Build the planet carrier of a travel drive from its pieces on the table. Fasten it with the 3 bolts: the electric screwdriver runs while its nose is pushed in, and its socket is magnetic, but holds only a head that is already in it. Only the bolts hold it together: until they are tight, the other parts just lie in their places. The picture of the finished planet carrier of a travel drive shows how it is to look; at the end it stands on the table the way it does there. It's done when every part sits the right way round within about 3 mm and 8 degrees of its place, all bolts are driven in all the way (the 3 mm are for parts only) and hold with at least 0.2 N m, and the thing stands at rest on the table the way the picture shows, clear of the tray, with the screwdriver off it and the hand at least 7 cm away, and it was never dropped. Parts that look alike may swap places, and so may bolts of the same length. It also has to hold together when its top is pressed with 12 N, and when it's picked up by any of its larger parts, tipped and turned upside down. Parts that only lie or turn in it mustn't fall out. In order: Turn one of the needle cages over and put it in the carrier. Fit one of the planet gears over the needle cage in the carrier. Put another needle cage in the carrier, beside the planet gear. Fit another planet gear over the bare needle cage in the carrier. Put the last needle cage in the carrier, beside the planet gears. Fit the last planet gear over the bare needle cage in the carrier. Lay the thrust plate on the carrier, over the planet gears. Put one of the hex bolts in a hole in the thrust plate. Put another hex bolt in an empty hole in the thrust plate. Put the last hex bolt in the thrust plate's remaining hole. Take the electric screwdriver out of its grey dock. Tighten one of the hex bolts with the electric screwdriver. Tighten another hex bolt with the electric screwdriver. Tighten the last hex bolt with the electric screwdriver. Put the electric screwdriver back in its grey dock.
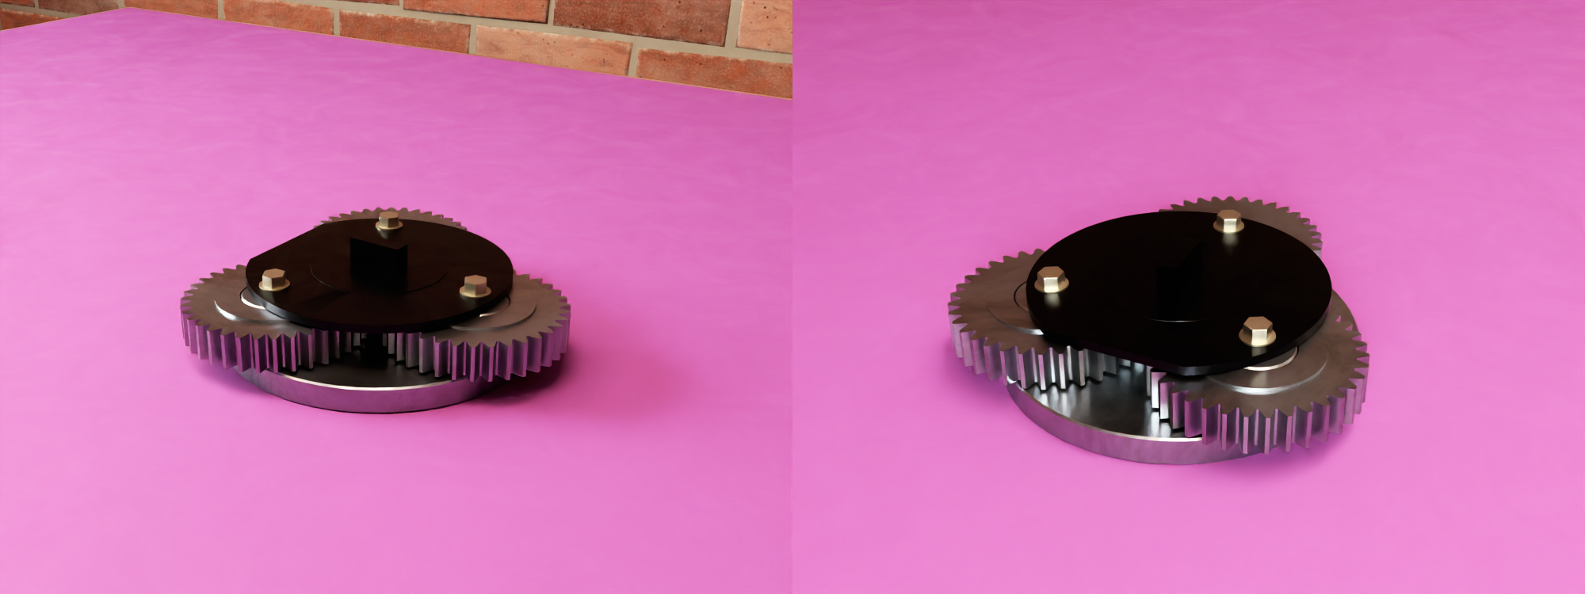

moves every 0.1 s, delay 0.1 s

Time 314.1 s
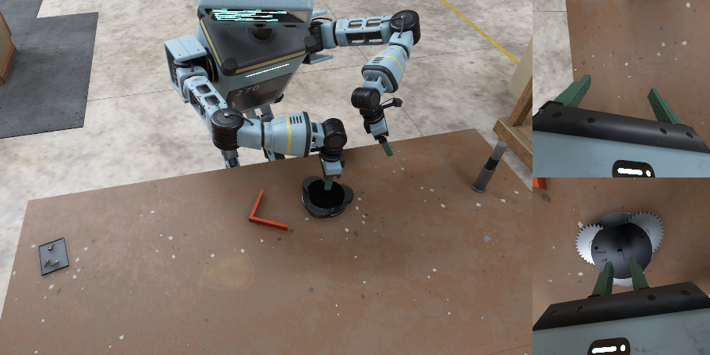C547 R549748480500600500490500600028e472691484 L608742522551586495492499400101e620666584

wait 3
B499497500
B498492500
B496485500
B494479500
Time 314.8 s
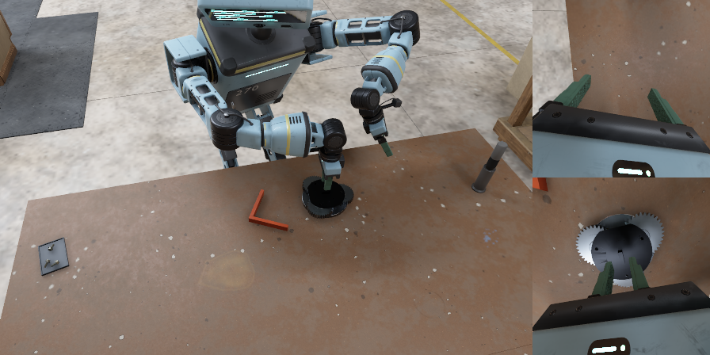C547 R547748480500600500490500600028e468691483 L606742521551586495492499400101e616666584

B493474501
B492470501
B491467500
B491466500
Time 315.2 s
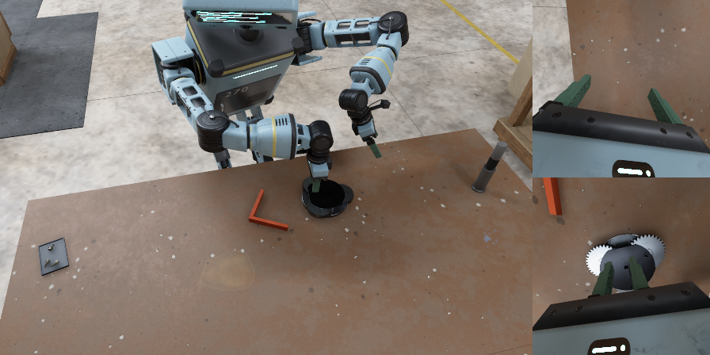C547 R535748477500600500490500600028e456691480 L594742519551586495492499400101e604666581

B491466501
B492468501
B492472500
B493476500
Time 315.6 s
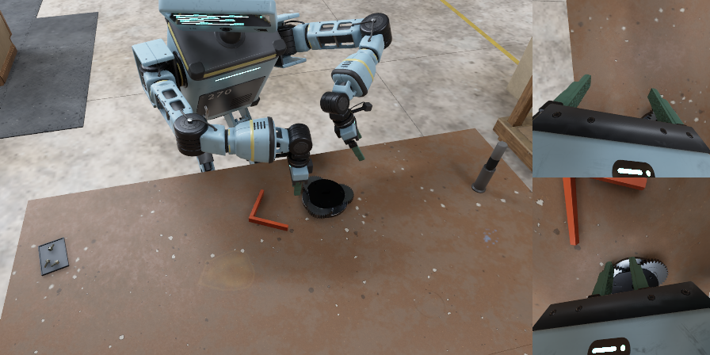C547 R520748474500600500490500600028e442691477 L579742516551586496492499400101e590666578

B495480500
B497487500
B498493500
hold
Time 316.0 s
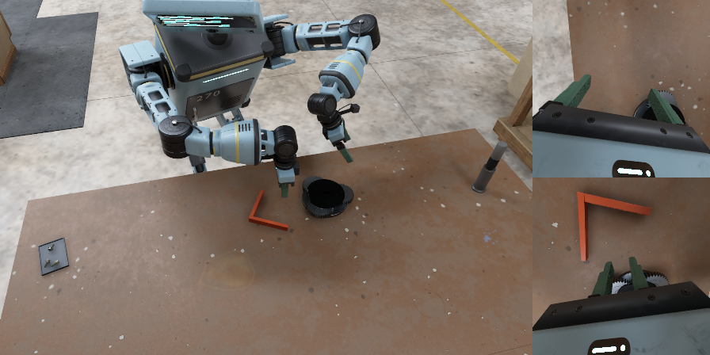C547 R512748472500600500490500600028e435691475 L571742514551586496492499400101e583666577

hold
hold
hold
hold
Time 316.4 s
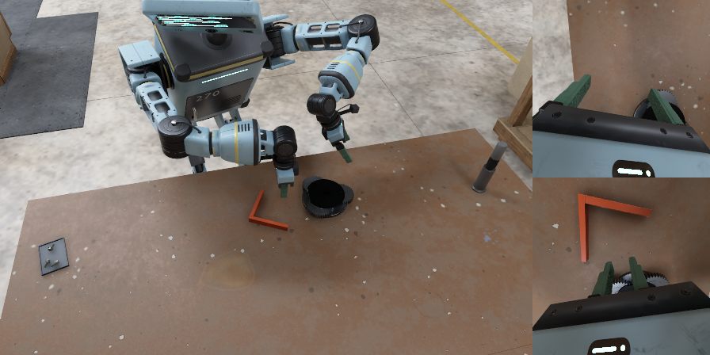C547 R513748472500600500490500600028e435691476 L571742514551586496492499400101e583666577

hold
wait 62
R496500499 L503500501
R488501496500499500500 L510500502
R477502492500498500500 L520501504
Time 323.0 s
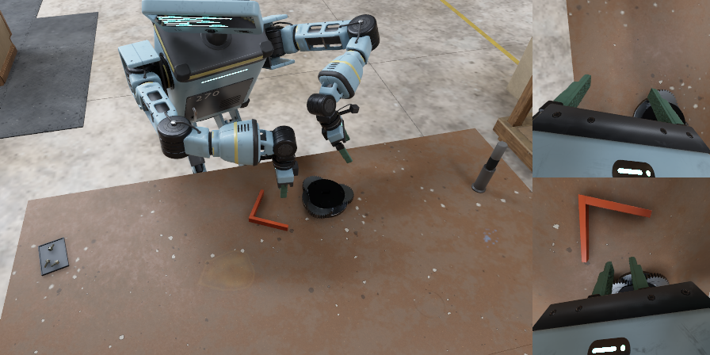C547 R510748472500600500490500599028e433691474 L573742515551586495492499400101e584666578

R465503488500497500500 L531501507e512514523
R456503486500496500500 L540501509
R452502485500496500500 L546502510
R451502485500496500503 L546500509
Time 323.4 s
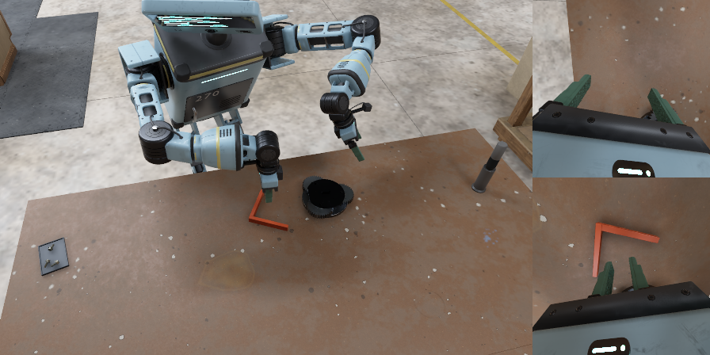C547 R492750466501600499484501599028e415691468 L590742518551586496493499400101e589671589

R451503484501496501500 L543498509
R452504484501495501497 L537497507
R450503485500495500500 L527499506
R448502485500496500500 L516500504
